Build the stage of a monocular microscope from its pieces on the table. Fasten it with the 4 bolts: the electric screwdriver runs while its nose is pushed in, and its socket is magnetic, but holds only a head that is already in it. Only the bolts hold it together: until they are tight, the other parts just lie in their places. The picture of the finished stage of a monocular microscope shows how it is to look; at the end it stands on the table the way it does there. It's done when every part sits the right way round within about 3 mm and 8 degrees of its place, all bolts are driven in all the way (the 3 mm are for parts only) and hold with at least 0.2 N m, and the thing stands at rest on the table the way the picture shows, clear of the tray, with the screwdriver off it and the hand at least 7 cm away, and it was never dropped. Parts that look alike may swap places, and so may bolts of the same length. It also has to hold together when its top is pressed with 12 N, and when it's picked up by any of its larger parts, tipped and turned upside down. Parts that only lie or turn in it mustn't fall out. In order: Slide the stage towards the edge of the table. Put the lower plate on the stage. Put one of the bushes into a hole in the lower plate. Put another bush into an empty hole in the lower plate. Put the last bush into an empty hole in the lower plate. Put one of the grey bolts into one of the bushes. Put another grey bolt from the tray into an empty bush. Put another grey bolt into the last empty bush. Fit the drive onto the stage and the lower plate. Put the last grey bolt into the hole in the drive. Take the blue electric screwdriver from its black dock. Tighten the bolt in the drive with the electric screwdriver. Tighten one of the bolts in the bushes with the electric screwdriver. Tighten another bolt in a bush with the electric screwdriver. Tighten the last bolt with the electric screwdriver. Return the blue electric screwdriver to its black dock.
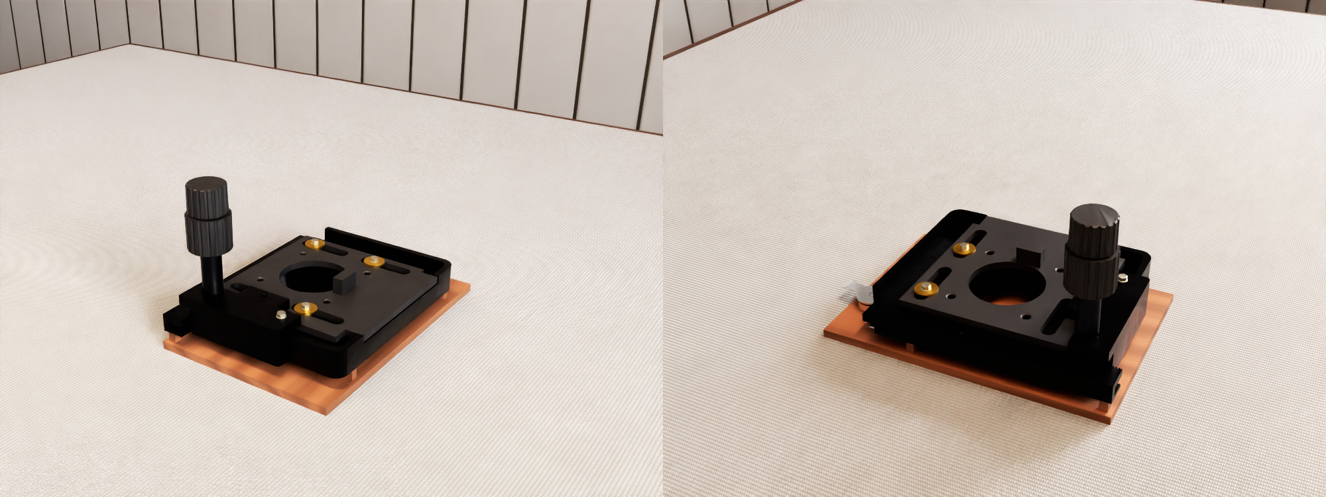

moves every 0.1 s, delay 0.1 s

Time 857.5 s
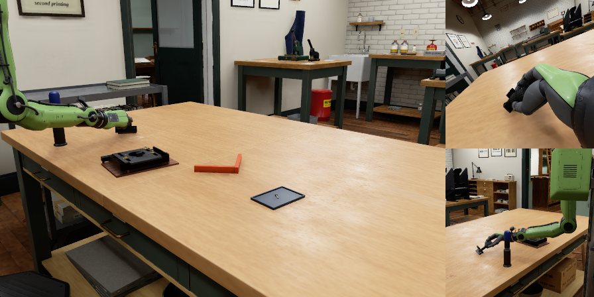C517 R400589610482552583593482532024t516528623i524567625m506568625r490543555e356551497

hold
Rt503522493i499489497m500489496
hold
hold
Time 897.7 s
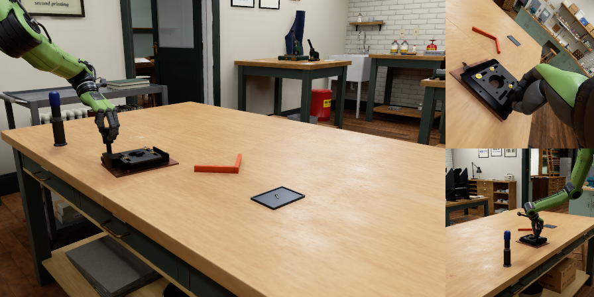C517 R414580526505599490574489434024t516528624i524566625m507568625r490543555e379505482

hold
hold
hold
hold
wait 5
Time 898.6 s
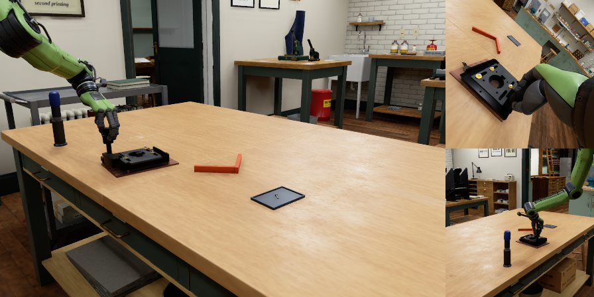C517 R414580526505599490574489434024t516528624i524566625m507568625r490543555e379505482

hold
Rt501512497
hold
hold
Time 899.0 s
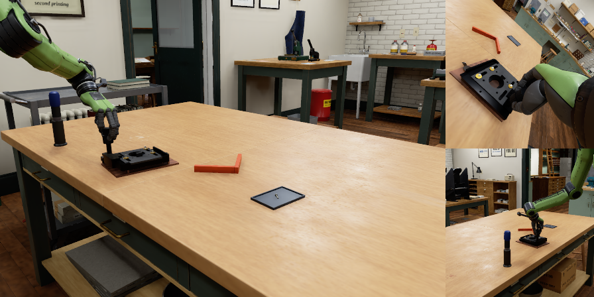C517 R414580526505599490574489434024t516528624i524566625m507568625r490543555e379505482

hold
R499498500500501500500
R499498501500502499500
R500498501
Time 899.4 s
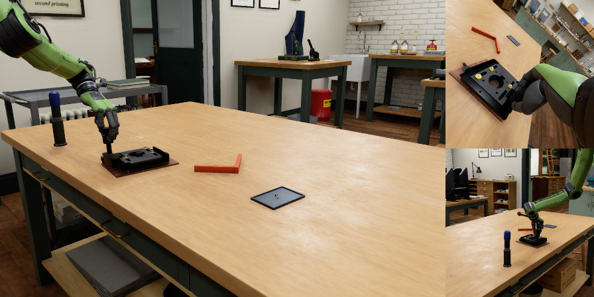C517 R414579526505599490573489433024t516528624i524566625m507568625r490543555e379505482

hold
hold
hold
hold
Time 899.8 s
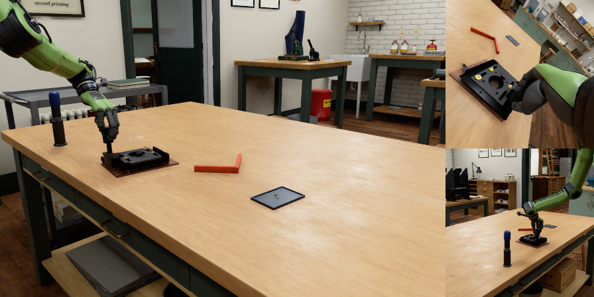C517 R414579526506599490573489432024t516528624i524566625m507568625r490543555e379505482

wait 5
Rm499493497
hold
hold
hold
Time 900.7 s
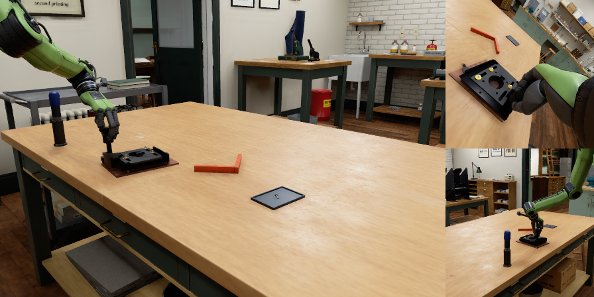C517 R414579526506599490573489432024t516528624i524566625m506568625r490543555e379505482

hold
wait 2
Ri499494498
hold
hold
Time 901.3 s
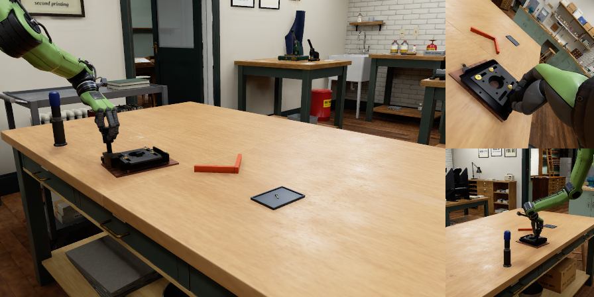C517 R414579526506599490573489432024t516528624i523566625m506568625r490543555e379505482

Rt501513497
hold
hold
hold
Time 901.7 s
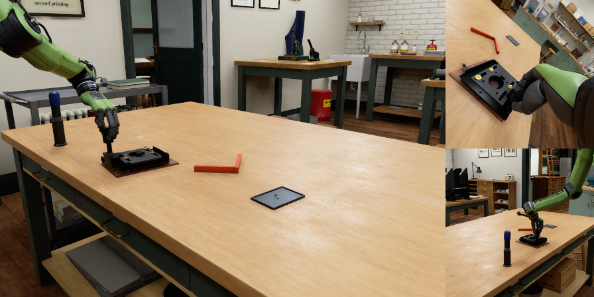C517 R414579526506599490573489432024t516528624i523566625m506568625r490543555e379505482

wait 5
Rm501494498
hold
hold
hold
hold
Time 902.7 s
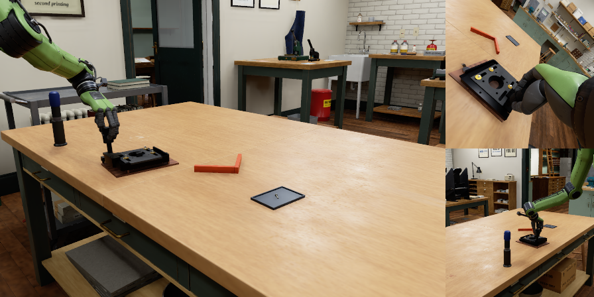C517 R414579526506599490573489432024t516528624i524566625m507568625r490543555e379505482

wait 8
Ri499495499
hold
hold
hold
hold
R500499501499500500500
R500499502
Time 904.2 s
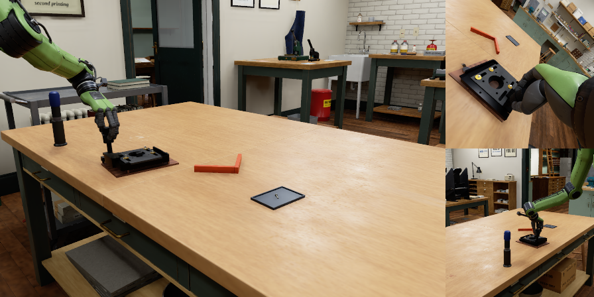C517 R414579526506599490573489432024t516528624i524567625m507568625r490544555e379505483

R500499502
R501499501500500500500
R501499501
R501499501
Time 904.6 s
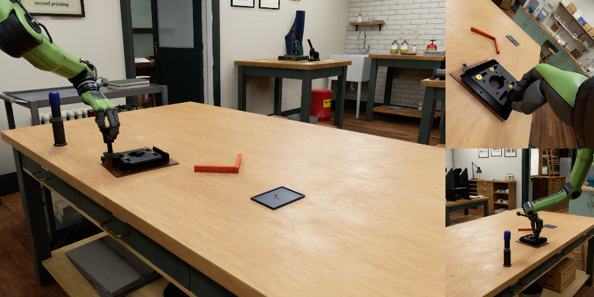C517 R414579527505599489573489432024t516528624i524567625m507568625r490544555e379505483

R501499501
R501499501
R500499501
R499499502
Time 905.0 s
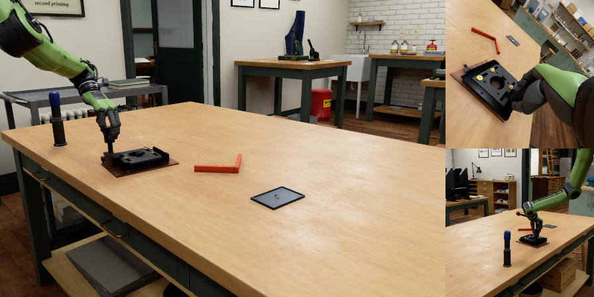C517 R415579527505599489573489432024t516528624i524567625m507568625r490543555e379505484

hold
R499499502500500500500
Rm499493497
R498499501
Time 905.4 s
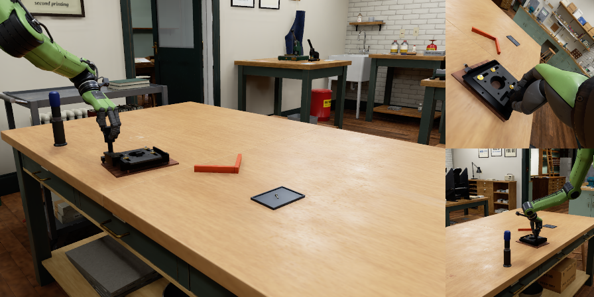C517 R415579528505599489573489432024t516528624i524567625m507568625r490543555e379505484

hold
R499500499
R500501499500499500500
hold
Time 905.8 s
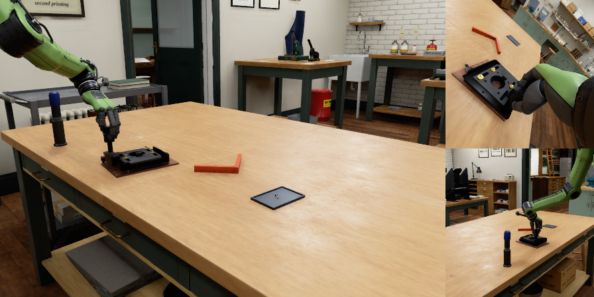C517 R414579528505599489573489433024t516528624i523567625m506568625r490543555e379505484

R500500499
hold
Rt500512497
hold
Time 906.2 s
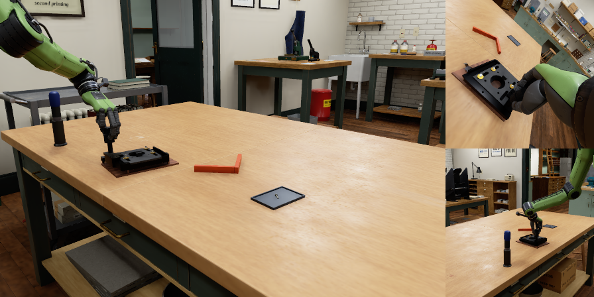C517 R414579528505599489573489433024t516528624i523567625m506568625r490543555e379505484

hold
hold
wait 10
Rt499512496
hold
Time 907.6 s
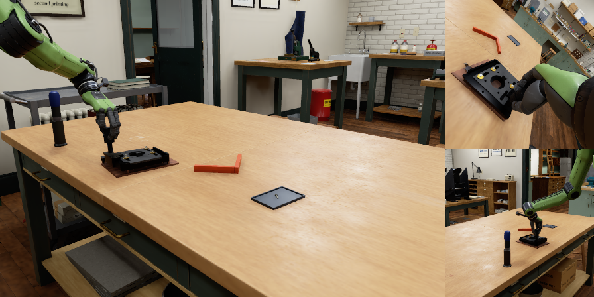C517 R414579528505599489573489433024t516528624i523567625m506568625r490543555e379505484

hold
Rt500512497
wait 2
Rm501493498
hold
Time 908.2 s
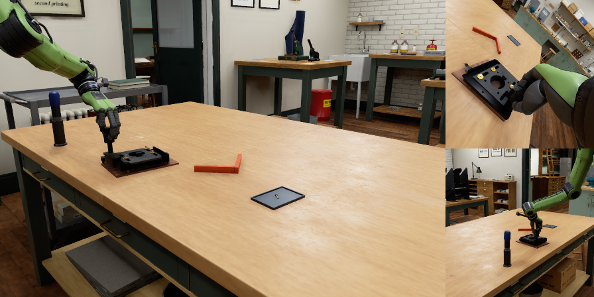C517 R414579528505599489573489433024t515528624i523567625m506568625r490543555e379505484

hold
hold
hold
Rt501513497
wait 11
Rt501512496
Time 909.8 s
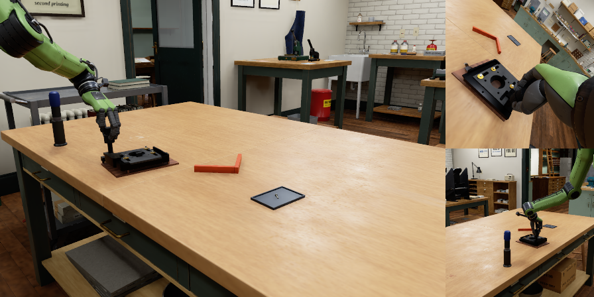C517 R414580528505599489573489433024t516528624i523567625m507569625r490543555e379505484

hold
hold
hold
hold
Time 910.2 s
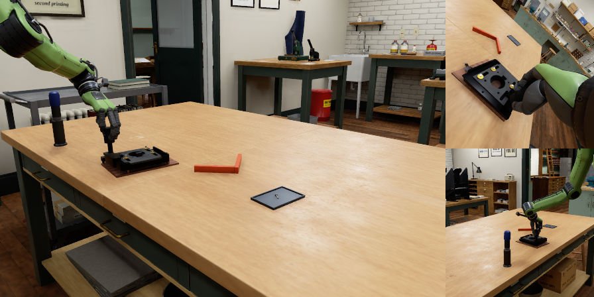C517 R414580528505599489573489433024t516528624i523567625m507568625r490543555e379505484

hold
hold
Rt502512497
hold
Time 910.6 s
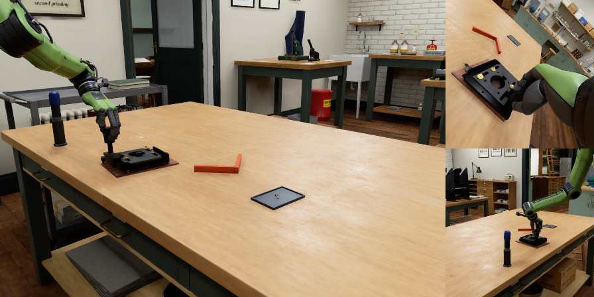C517 R414580528505599489573489433024t516528624i523567625m507568625r490543555e379505484

hold
hold
Rt500513497
hold
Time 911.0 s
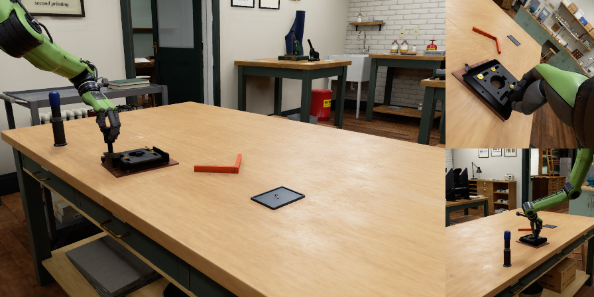C517 R414579528505599489573489433024t517528624i523567625m507568625r490543555e379505484

hold
Rm499493497
hold
hold
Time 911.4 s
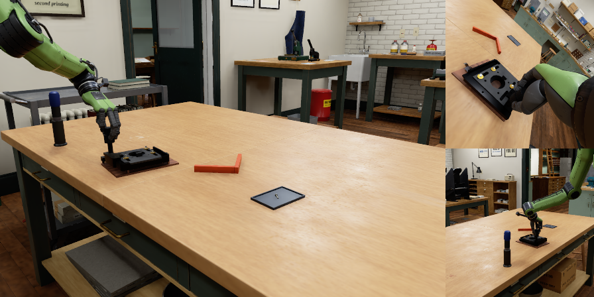C517 R414580528505599489573489433024t516528624i523567625m507568625r490543555e379505484

hold
hold
hold
hold
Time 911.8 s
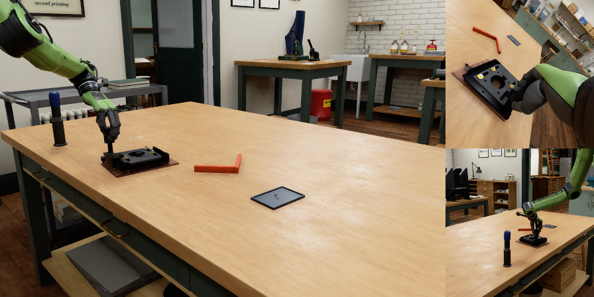C517 R414580528505599489573489433024t516528624i523567625m506568625r490543555e379505484

hold
hold
hold
hold
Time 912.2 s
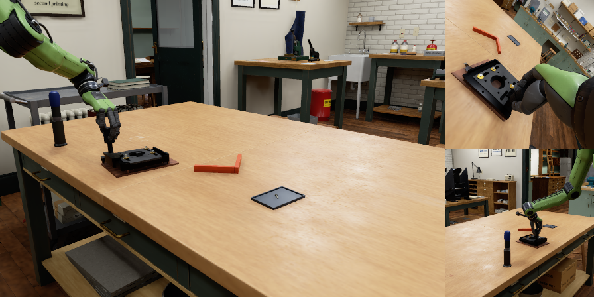C517 R414580528505599489573489433024t516528624i523567625m506568625r490543555e379505484

hold
hold
hold
hold
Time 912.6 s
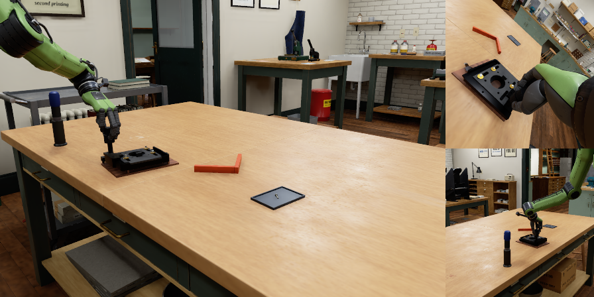C517 R414580528505599489573489433024t516528624i523567625m506568625r490543555e379505484

hold
hold
hold
hold
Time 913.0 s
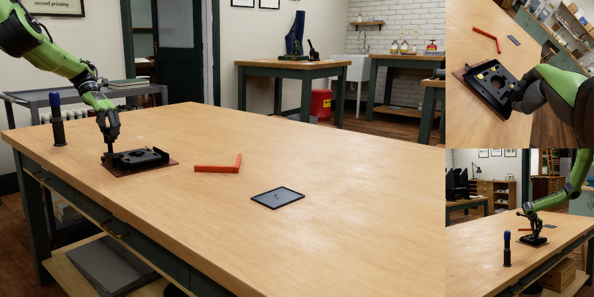C517 R414580528505599489573489433024t516528624i523567625m506568625r490543555e379505484

hold
hold
hold
hold
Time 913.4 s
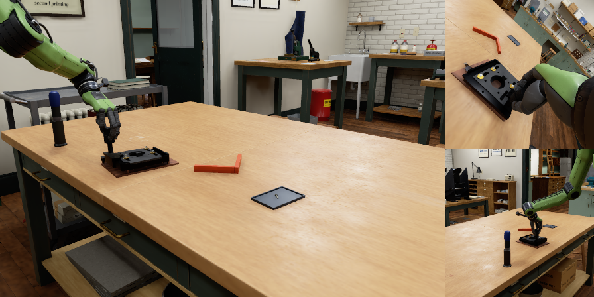C517 R414580528505599489573489433024t516528624i523567625m506568625r490543555e379505484

hold
hold
Rm500493498
hold
hold
Rt500513496
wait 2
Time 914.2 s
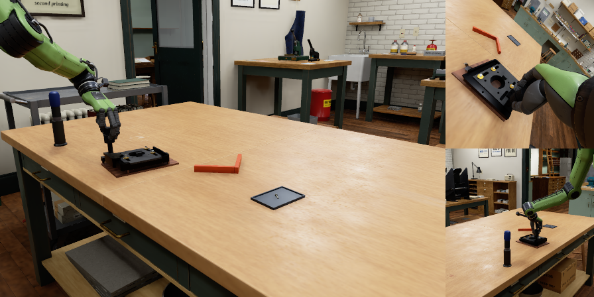C517 R414580528505599489573489433024t516529624i523567625m506568625r490543555e379505484

hold
hold
hold
hold
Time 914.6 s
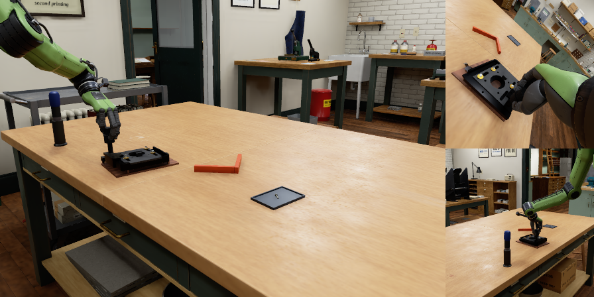C517 R414580528505599489573489433024t516529624i523567625m506568625r490543555e379505484

hold
hold
hold
hold
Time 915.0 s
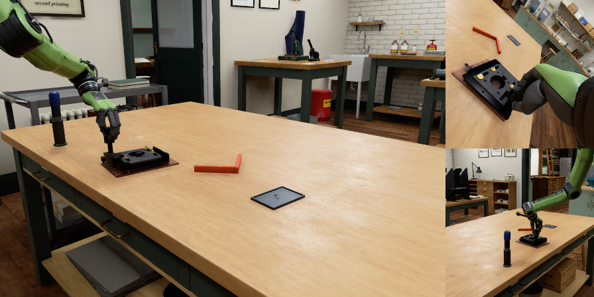C517 R414579528505599489573489433024t516529624i523567625m506568625r490543555e379505484

hold
hold
hold
hold
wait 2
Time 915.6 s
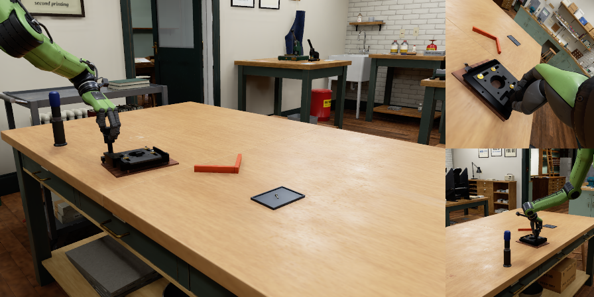C517 R414579528505599489573489433024t516529624i523567625m506568625r490543555e379505484

hold
Rm500492497
Rt500512497
hold
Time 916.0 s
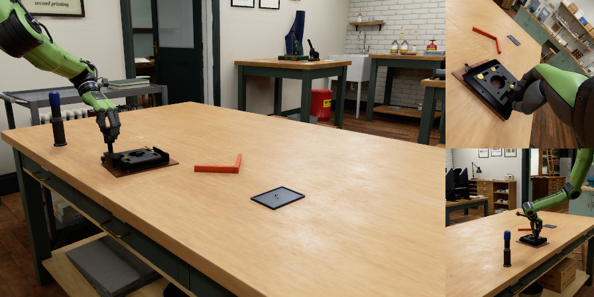C517 R414579528505599489573489433024t516529624i523567625m507568625r490543555e379505484

hold
hold
hold
hold
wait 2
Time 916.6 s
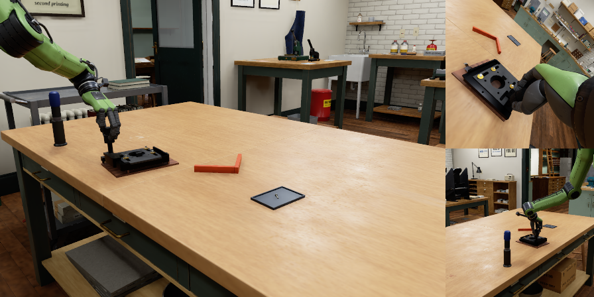C517 R414579528505599489573489433024t516528624i523567625m507568625r490543555e379505484

hold
hold
hold
hold
